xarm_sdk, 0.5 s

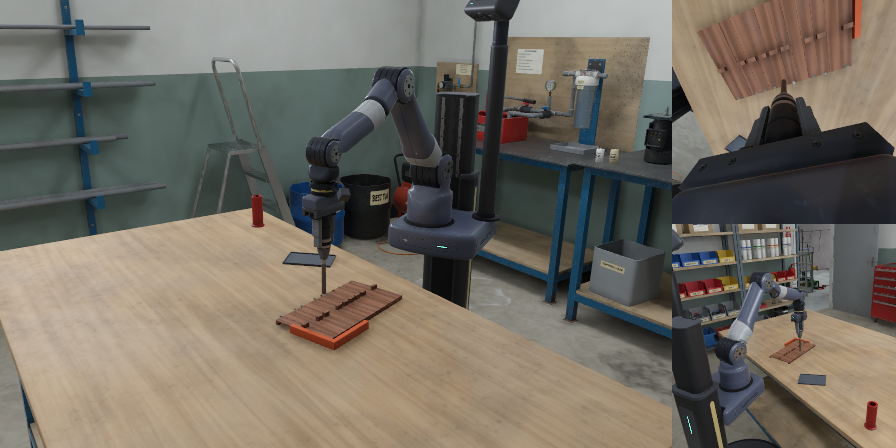R 608 -81 172, 0 -1 -100, 99 -16 0, 36. Base. Camera 1839 624 660, -84 -46 -30, -48 88 0
arm.set_servo_cartesian([607.6, -81.4, 172.2, -179.9, 0.3, 80.9])
arm.set_gripper_position(275)
base.move(0.0, 0.0, 0.0)

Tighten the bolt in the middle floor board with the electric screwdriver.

arm.set_servo_cartesian([604.6, -87.5, 171.5, -180.0, 0.3, 80.9])
arm.set_gripper_position(5)
base.move(0.1, 0.2, 0.0)
